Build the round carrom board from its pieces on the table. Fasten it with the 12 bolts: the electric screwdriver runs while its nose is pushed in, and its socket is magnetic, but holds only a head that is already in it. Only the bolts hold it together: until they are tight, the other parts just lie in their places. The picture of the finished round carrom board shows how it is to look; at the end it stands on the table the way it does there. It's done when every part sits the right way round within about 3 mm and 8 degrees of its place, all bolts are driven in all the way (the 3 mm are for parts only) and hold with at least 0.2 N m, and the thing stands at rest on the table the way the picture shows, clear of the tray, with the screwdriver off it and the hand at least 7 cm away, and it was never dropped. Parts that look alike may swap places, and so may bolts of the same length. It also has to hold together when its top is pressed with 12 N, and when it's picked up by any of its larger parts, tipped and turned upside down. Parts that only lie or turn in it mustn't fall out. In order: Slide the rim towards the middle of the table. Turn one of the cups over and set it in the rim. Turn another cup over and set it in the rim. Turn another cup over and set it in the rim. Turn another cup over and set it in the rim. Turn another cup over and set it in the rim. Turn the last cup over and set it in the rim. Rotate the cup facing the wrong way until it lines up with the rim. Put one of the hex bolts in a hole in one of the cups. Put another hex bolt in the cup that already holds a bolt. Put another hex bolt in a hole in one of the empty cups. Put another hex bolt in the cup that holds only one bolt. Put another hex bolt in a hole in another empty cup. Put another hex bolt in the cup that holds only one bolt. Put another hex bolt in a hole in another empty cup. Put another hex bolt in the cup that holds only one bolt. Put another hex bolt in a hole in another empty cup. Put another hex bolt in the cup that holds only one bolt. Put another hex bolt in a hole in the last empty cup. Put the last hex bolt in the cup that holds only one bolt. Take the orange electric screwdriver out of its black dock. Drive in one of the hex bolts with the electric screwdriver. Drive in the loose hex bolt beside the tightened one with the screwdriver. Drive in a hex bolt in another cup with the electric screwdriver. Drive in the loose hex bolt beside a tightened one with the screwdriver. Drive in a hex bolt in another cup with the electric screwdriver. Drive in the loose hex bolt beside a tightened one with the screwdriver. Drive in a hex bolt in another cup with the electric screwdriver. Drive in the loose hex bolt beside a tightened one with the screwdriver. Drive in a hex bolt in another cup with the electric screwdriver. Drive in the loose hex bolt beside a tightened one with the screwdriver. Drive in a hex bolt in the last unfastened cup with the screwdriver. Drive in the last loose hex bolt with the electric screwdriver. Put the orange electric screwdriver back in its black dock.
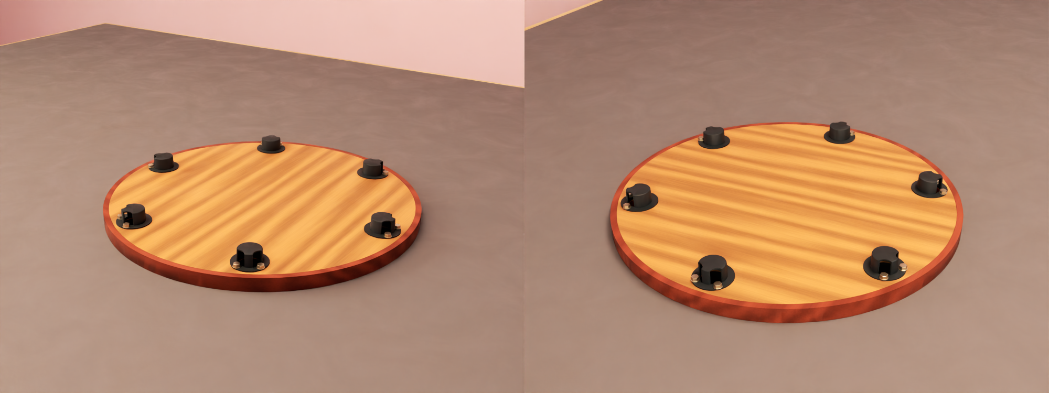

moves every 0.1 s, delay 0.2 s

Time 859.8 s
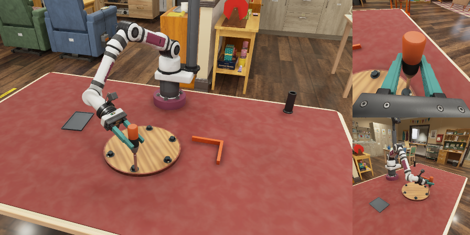C533 R470647431568538438433500426034

R500497500
hold
hold
hold
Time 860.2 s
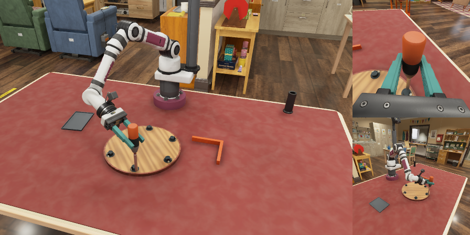C533 R470647431568538438433500426034

hold
hold
hold
hold
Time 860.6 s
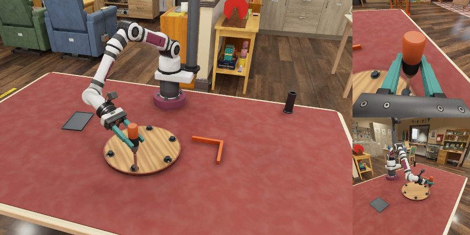C533 R470646431568538438433500426034

hold
hold
hold
R500501500
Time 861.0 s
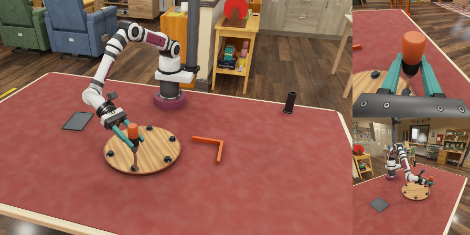C533 R470646431568538438433500426034

hold
R500501500
R500501501
R499502501
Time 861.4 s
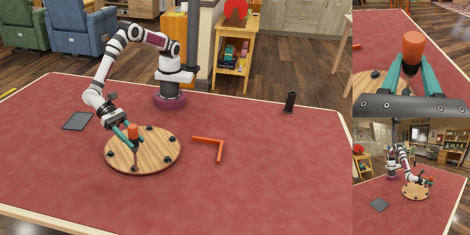C533 R470647431568538438433500426034

hold
R500503500
R500503500
hold
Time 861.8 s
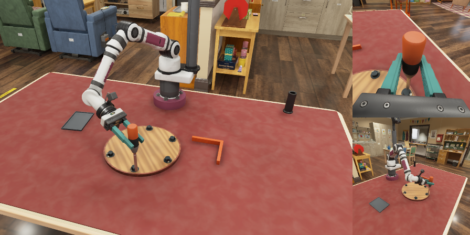C533 R470647431569537437433500426034

hold
hold
hold
hold
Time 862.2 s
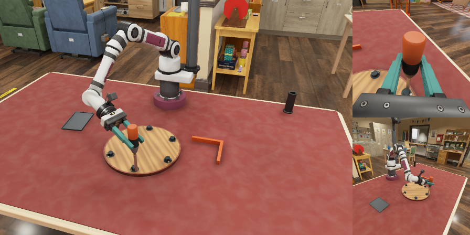C533 R470647431569537438433500426034

hold
hold
hold
hold
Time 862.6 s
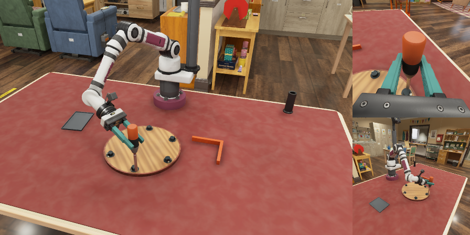C533 R470647431569537438433500426034

hold
hold
hold
hold
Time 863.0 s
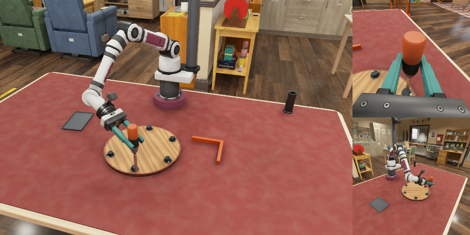C533 R470647431569537438433500426034

hold
hold
hold
R500503501
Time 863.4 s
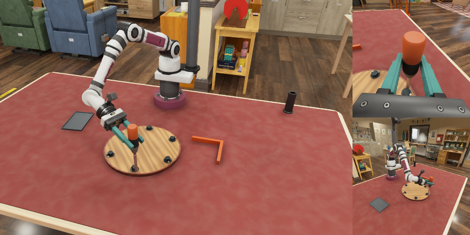C533 R470647431569537438433500426034

R499503501
hold
R500503500
R500503500
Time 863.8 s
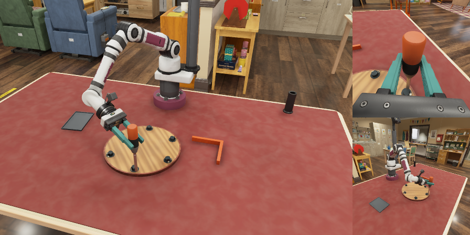C533 R470647431569537437433500426034

R500503500
hold
hold
hold
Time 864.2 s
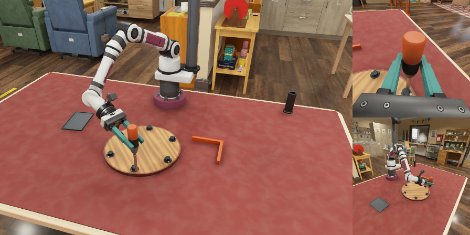C533 R470648431569537438433500426034

R500503501
hold
R500503500
R500503500
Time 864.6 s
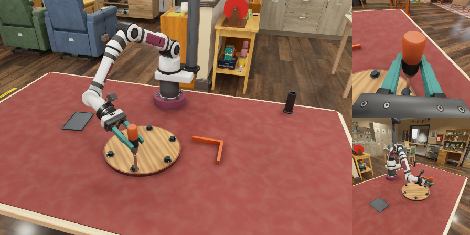C533 R470648431569537437433500426034

hold
hold
hold
hold
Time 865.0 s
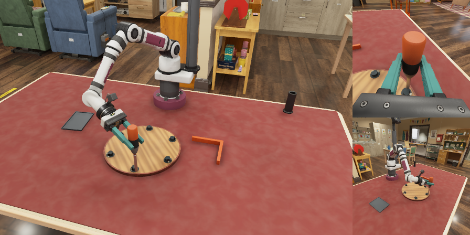C533 R470648431569537437433500426034

hold
R500503500
hold
hold
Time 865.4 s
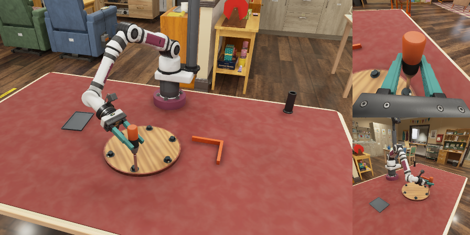C533 R470648431569537438433500426034

hold
R500503500
hold
hold
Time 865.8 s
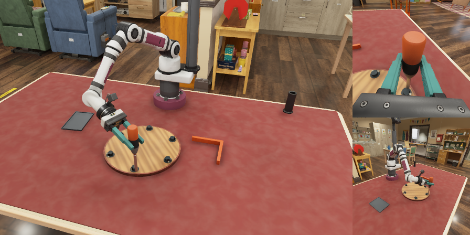C533 R470648431569537438433500426034

R500503501
hold
R500503500
hold
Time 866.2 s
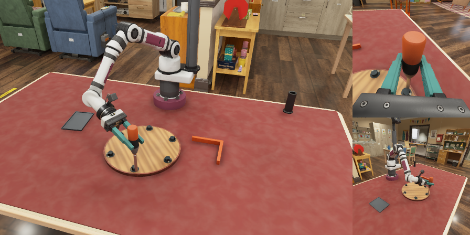C533 R470648431569537437433500426034

hold
hold
hold
hold
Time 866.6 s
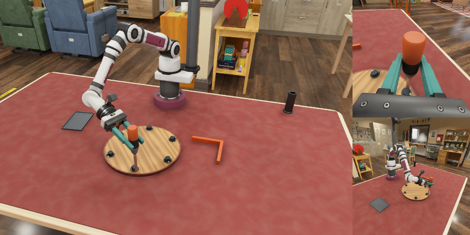C533 R470648431569537438433500426034

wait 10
R500502500
R500501499
R501501498501500501500
R502501497502500501500
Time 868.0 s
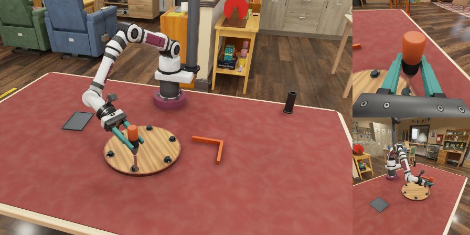C533 R470648431569537438433500426034

R502502495503500502500
R503503493504500503500
R505504491506500504500
R505504489507501504500
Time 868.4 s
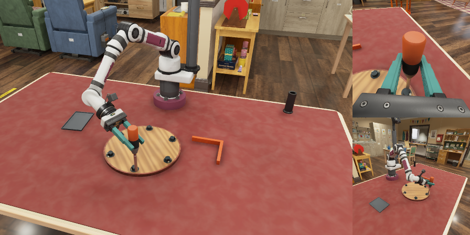C533 R471648429568540439433502426034

R505505489507501504500
R505505489507500504500
R506506489507500504500
R506506489507500504500
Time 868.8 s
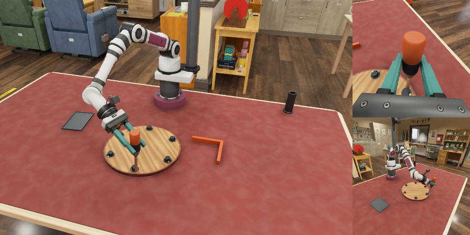C533 R473649425565553446432508427034

R506506489507501503500
R505506489506501503500
R504505490505500502500
R503505492503500502500
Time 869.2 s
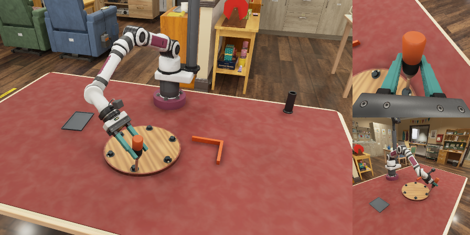C533 R474651421562564454432514428034

R502503494501501501500
R502501496
R501498497
R501497498498499499500
